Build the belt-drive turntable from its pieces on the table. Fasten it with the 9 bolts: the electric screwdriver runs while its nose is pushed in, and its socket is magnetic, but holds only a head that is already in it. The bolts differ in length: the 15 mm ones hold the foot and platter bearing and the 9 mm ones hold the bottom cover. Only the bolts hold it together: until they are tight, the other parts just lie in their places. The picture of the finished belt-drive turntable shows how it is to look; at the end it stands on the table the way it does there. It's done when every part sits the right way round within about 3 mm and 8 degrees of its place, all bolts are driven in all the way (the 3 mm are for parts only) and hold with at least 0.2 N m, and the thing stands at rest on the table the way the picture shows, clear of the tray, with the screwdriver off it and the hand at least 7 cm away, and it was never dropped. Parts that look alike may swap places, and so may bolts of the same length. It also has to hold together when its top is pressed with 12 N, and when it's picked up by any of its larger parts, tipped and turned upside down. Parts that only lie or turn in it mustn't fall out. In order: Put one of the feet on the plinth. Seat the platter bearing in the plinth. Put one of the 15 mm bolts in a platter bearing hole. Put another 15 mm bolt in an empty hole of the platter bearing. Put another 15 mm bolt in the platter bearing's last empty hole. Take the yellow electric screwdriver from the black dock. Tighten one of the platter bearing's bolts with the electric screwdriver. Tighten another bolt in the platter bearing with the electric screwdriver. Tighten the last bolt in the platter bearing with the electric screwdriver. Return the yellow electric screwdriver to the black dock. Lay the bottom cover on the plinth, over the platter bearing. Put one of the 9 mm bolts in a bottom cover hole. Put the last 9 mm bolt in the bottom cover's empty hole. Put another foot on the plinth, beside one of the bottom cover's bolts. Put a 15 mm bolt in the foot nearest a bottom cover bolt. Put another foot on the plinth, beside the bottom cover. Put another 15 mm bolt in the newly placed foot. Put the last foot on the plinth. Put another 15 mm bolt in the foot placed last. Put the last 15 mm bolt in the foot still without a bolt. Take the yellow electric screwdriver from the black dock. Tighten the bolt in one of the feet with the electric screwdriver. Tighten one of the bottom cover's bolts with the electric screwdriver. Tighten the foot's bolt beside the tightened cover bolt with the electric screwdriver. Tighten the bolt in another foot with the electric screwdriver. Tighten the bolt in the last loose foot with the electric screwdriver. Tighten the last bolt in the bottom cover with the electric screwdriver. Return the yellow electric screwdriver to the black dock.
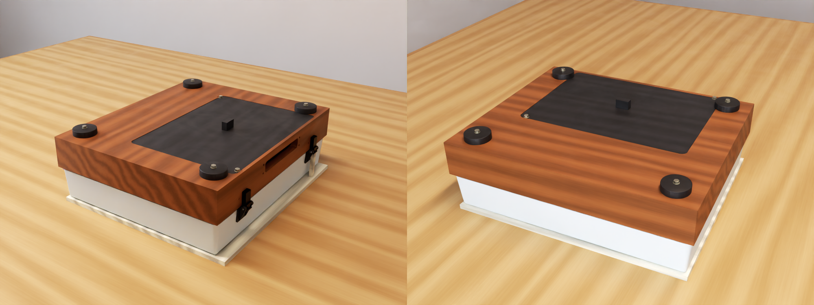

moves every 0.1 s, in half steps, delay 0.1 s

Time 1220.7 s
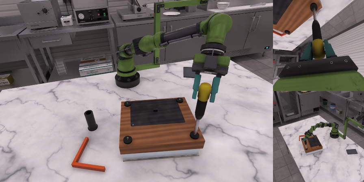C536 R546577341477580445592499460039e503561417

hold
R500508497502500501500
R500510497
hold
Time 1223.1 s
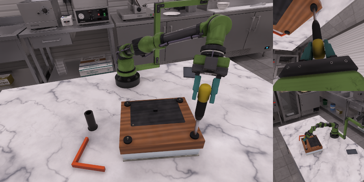C536 R546578341477580445592499461039e502561417

hold
hold
hold
R500510497
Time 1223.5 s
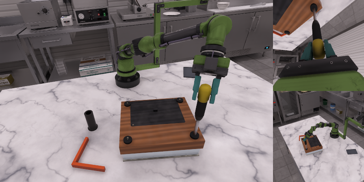C536 R546579341477580445592500461039e502561417

hold
R498510499
hold
hold
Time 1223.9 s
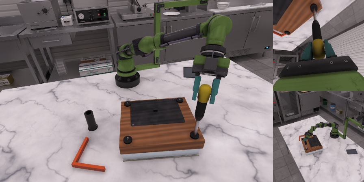C536 R546579341477580445592500461039e502561417

R501510498
hold
hold
hold
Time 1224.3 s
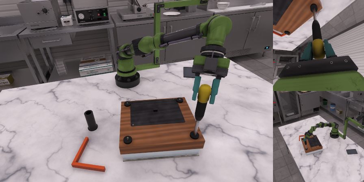C536 R546579341477580445592500461039e502561417

hold
hold
hold
hold
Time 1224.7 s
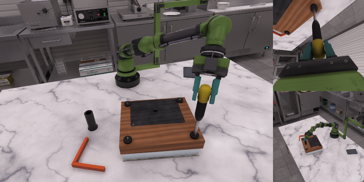C536 R546579341477580445592500461039e502561417

hold
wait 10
R498504499
R501498498
R501494498
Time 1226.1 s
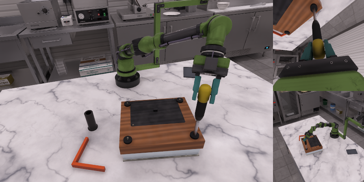C536 R546579341477580445592500461039e502561417

R500492500
R500490500
hold
hold
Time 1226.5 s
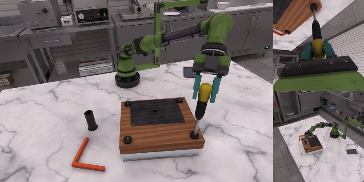C536 R546578341477581446592500461039e504561418

hold
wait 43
R499492502
R497480500500504500500
R487470501500508500500
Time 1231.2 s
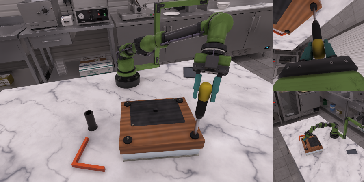C536 R546577341477580445592500461039e504560418

R467468501500514500500
R441472499500520500500
R420482498500526500500
R408490497500530500500e435496477
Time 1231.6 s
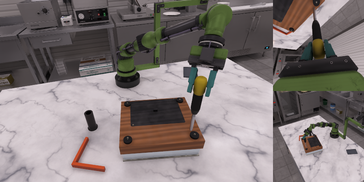C536 R539571341471581448588500452039e506558420

R402498498500530500500
R400502499500530500500
R400502499499532502500
R400502499500534500500
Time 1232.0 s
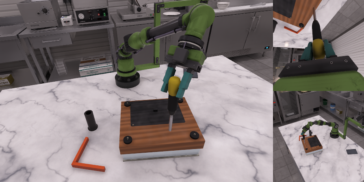C536 R519570341461580455575500434039e491556416

R400500499500534500500
R401496500500532500500
R406494501500530500500
R416496500500528500500
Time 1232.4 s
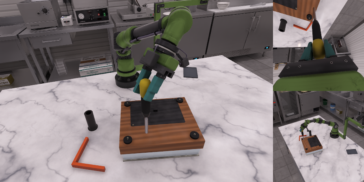C536 R500570340452580464559499420039e481554416

R436498500500524500500
R458504499502518501500
R478510499500510500500
R493512500500504500500
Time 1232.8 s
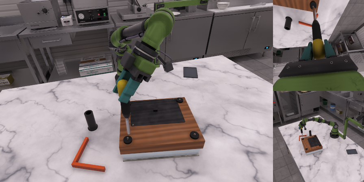C536 R484570340446580474543500410039e477554416

R497506500
R500502500
hold
hold
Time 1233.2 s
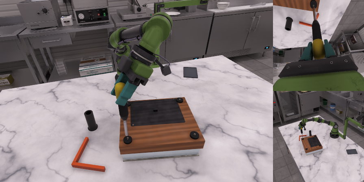C536 R482572340446580476540500408039e476554416

hold
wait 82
R502502501500498500500
R502506501500494500500
R503510500500490500500
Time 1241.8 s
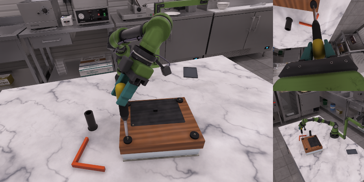C536 R482573340446580475541500409039e476554416

R501512498500490500500
R502510501
R502506501500498500500
hold
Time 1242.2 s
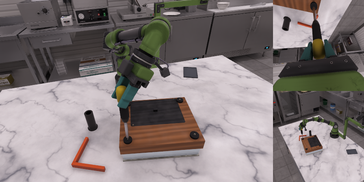C536 R483575340447580472546500411039e471554416

hold
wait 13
R498500499
R498502499
hold
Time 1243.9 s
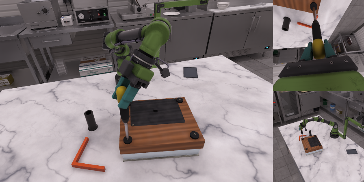C536 R482576340447580472546500411039e471554416

R500502500
R500502500
hold
hold
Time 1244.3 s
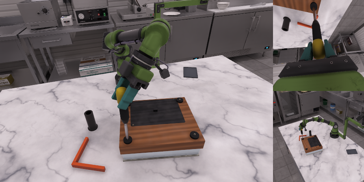C536 R482576340447580472546500411039e470554416

hold
hold
hold
hold
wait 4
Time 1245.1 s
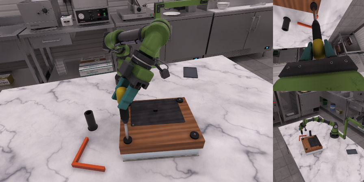C536 R482576340447580472546500411039e470554416

hold
hold
hold
hold
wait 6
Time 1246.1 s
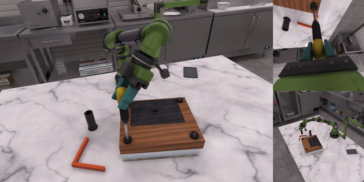C536 R482576340447580472546500411039e470554416

hold
hold
hold
hold
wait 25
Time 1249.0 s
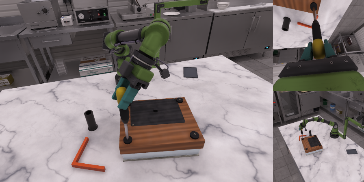C536 R482576340447580473546500411039e471554416

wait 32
R500498500
R500494500
R502490501
R504490505
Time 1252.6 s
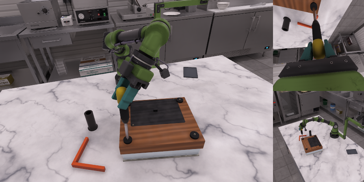C536 R482576340447580472546500411039e471554416

R507492508
R509496509
R510500510
R507506508
